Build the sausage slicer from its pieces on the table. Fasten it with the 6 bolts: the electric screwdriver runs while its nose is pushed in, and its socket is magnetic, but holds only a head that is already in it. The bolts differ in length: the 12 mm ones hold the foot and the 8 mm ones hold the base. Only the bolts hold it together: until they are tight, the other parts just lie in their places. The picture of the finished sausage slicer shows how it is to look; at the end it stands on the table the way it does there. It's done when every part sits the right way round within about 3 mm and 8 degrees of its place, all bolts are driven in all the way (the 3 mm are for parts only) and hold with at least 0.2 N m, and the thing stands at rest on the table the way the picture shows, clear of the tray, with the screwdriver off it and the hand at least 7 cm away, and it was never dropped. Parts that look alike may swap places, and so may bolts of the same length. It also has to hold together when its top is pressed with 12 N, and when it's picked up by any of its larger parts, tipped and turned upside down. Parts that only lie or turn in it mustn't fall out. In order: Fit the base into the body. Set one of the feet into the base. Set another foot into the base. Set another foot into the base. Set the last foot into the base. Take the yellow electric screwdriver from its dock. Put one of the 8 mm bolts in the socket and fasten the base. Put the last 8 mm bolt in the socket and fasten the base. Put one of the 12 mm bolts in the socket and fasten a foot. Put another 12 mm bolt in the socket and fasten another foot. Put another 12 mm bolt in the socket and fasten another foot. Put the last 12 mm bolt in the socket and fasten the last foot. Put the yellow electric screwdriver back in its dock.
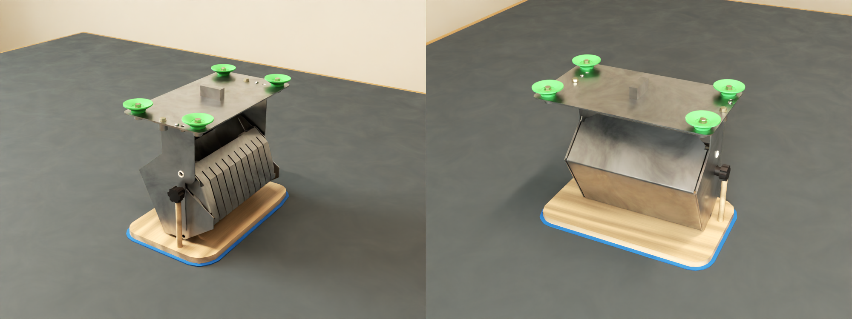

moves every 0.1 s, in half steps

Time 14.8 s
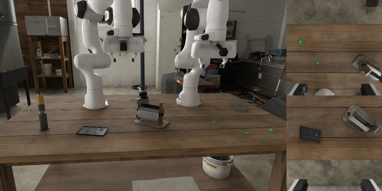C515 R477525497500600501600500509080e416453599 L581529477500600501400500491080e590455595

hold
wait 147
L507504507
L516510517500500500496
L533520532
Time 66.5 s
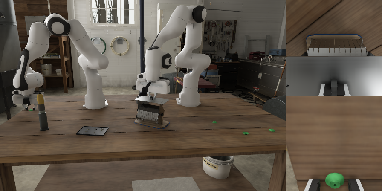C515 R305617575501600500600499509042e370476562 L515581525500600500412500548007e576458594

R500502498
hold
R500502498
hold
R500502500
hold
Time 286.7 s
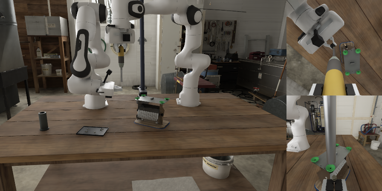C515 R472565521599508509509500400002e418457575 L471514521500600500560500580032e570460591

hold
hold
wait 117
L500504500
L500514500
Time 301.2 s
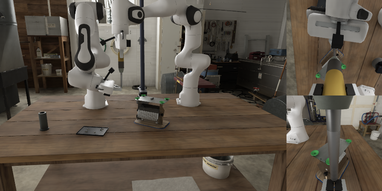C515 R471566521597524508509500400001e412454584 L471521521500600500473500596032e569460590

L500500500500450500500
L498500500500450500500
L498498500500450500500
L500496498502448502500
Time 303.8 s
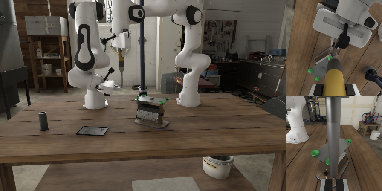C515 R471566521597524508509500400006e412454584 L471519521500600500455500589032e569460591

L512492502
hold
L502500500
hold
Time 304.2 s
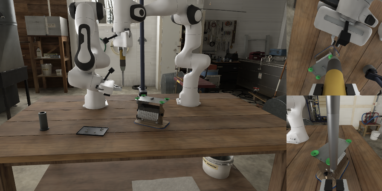C515 R471566521597524508509500400006e412454584 L473518521500600500455500589032e570459592

hold
hold
hold
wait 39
R494502501 L506494501
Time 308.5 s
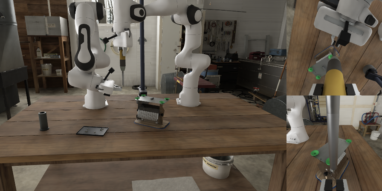C515 R471566521597524508509500400006e412454584 L473518521500600500455500589032e570459592

R482504499 L520488501
R466506497500494502500 L541488499
R451512492499480506500 L568502495
R449520490496462510500 L590516492
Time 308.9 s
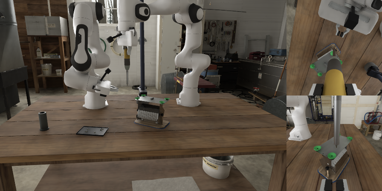C515 R466566520596525512512500401006e412455581 L479517521500600500455500589032e574457598

R463522490496442513500 L605524493
R479522493493428517500 L609528491
R485522493491424517500e567534434 L607530489
R485522492489422516500 L603530488
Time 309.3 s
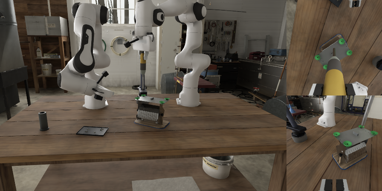C515 R458571518580536549552499415006e423460567 L501523519499600501455499589032e581454610

R484520489487422516500 L605526491
R484518487486424512500 L600526496
R484520487484424510500 L592526497
R484522485481422507500 L567530497
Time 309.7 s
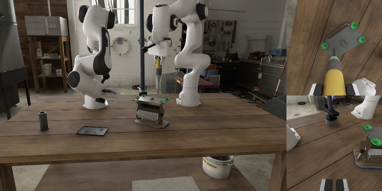C515 R454576516533550580593499462006e434467559 L525530517499600500455499589032e585453619

R484520483481422505500 L537530498
R484520483479422503500 L512526500
R486522484480422501500e532502517
R489520482480422497500
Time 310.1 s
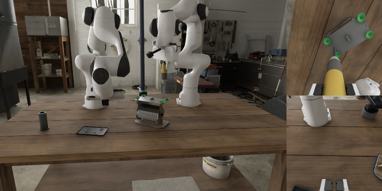C515 R450579513492561579599499511006e440469560 L530535517500600501455499589032e586453619

R488520484481424495500
R488520484481424491500 L500498500
R489520482482422489500
R489520480484422487500
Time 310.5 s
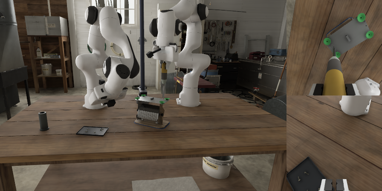C515 R447584509454573552574499567006e441466566 L530535517500600501455499589032e586453619

R491520480486422484500
R491520480489424482500
R491520480491424480500
R493520483493422481500
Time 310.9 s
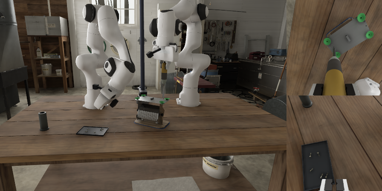C515 R444589504445582517527498596006e436461572 L530535517500600501455499589032e586453619

R493518483495424479500
R493518483500424478503
R493518483504424478500
R492518485505424481500
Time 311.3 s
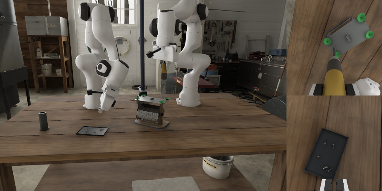C515 R442592501454589491477498597006e429458574 L530535517500600500455499589032e586453619

R492518485507426481500
R492518485509426481500
R493518483513426484500
R493518483514430486500
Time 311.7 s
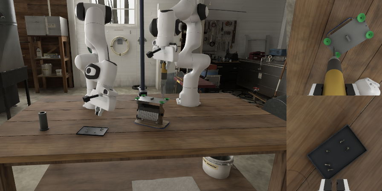C515 R440597497478595477424498565007e426459571 L530535517500600500455500589032e586453619

R492516485514436490500
R492514489513440492500e466508470
R494514489513442494500e453508468
R492514487513442496500
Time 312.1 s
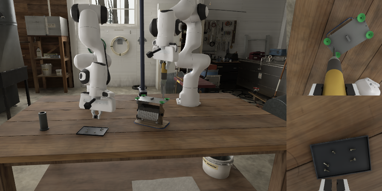C515 R439600495493598481404499529007e419461565 L530535517500600500455500589032e586453619

R492516487517438497500e450512470
R490518486518432499500
R488520486518432503500
R490526488515436505500
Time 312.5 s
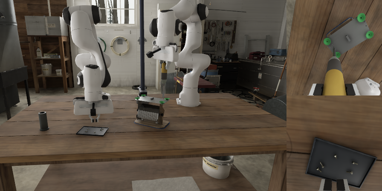C515 R437604492501600494403499474007e410464558 L530535517500600500455500589032e586453619

R491530490512448504500
R495532495508472501500
R498526498
R500514500500500500500
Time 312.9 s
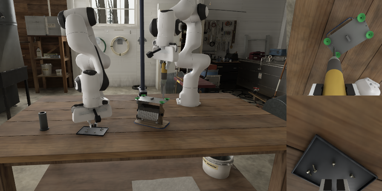C515 R435610490500600500413500451007e406469552 L530535517500600500455500589032e586453619

hold
hold
hold
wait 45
L500500500
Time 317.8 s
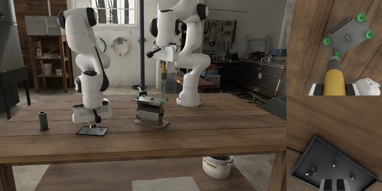C515 R436611490500600500413500452007e406469551 L530535517500600501455499589032e586453619

L500506500
L500514498
L501516496
L500512498
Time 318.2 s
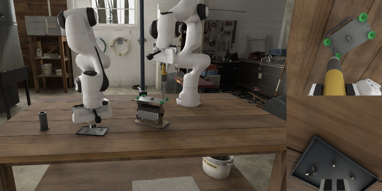C515 R435611490500600500413500452007e406469551 L530538516500600501455499589032e585453618

L500508500
L500506500
hold
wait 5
L500498502
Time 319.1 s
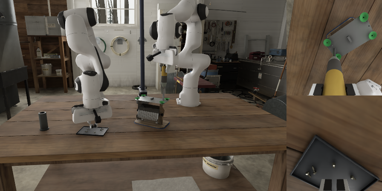C515 R435611490500600500412500452007e406469551 L530539516500600501455499589032e585453617

L497498504
hold
hold
L500500500
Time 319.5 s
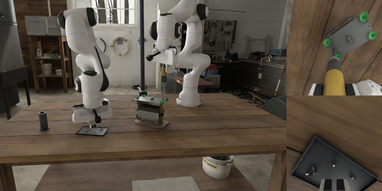C515 R435611490500600500413500452007e406469551 L530539517500600500455500589032e585453618

hold
L500502498
hold
L502500500
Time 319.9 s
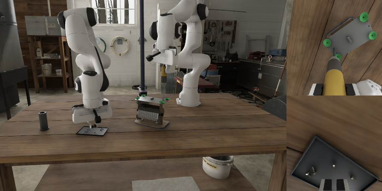C515 R435611490500600500413500452007e406469551 L530540516500600501455500589032e585453617

hold
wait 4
L500502500
hold
L503504496
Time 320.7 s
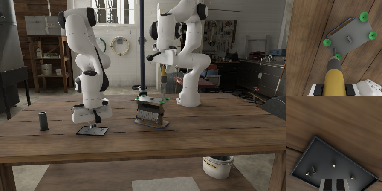C515 R435611490500600500413500452007e406469551 L530540516500600500455500589032e585453618

L506504491
L506504489
hold
L500502498
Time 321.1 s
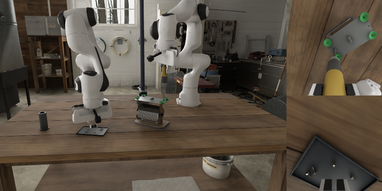C515 R435611490500600500413500452007e406469551 L531540515499600503455497589032e585453616

L500500502
L497500504
L497498504
hold
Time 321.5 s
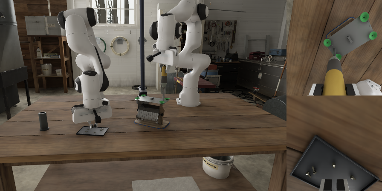C515 R435611490500600500413500452007e406469551 L530540516500600501455499589032e585453617

hold
hold
hold
hold
L500498500498500500500
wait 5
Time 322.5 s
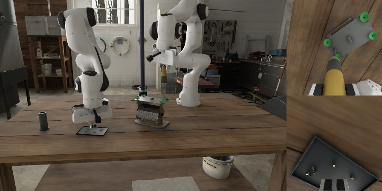C515 R435611490500600500413500452007e406469551 L530540516500600501455499589032e585453617

hold
hold
hold
hold
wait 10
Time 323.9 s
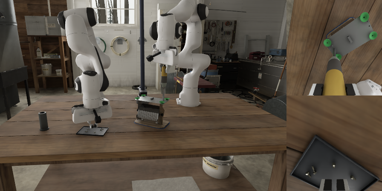C515 R435611490500600500413500452007e406469551 L530540516500600501455499589032e585453617

hold
hold
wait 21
L502502500
L502506500
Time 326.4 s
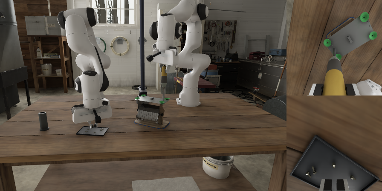C515 R435611490500600500413500452007e406469551 L530540516500600501455499589032e585453617

L502508500
L500510500
L500512500
L500512500
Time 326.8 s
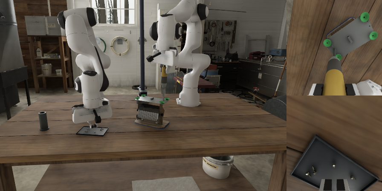C515 R435611490500600500413500452007e406469551 L530541516500600501455499589032e585453617

hold
L500510498
hold
hold
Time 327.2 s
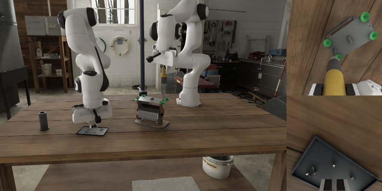C515 R435611490500600500413500452007e406469551 L530541516500600501455499589032e585453616

L500510500
hold
L502512502
hold
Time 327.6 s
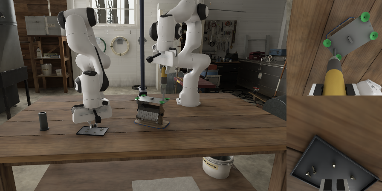C515 R435611490500600500413500452007e406469551 L530541516500600501455499589032e585453616

hold
L500510500
hold
hold
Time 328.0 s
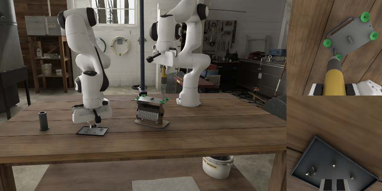C515 R435611490500600500413500452007e406469551 L530541516500600501455499589032e585453616

hold
L502510500
hold
hold
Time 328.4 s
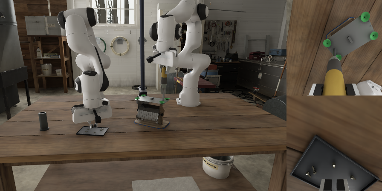C515 R435611490500600500413500452007e406469551 L530541516500600501455499589032e585453616

L500510500
hold
L502510500
L502510500
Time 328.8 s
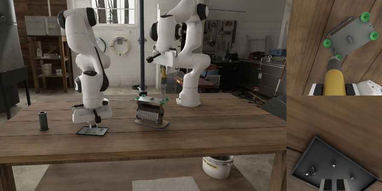C515 R435611490500600500413500452007e406469551 L530542516500600501455499589032e585453616

hold
hold
hold
hold
